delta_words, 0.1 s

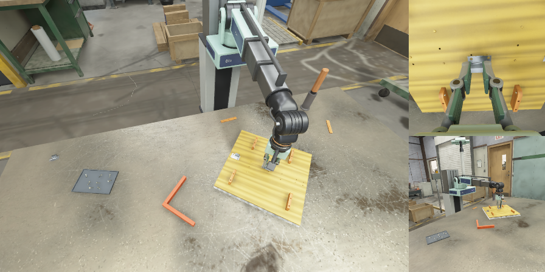R 245 618 368, 0 100 0, -89 0 46, 17. Base. Camera 670, -1 77 64, 100 1 0

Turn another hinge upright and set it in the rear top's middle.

R right 1 down 6 tipaway 0 close 10
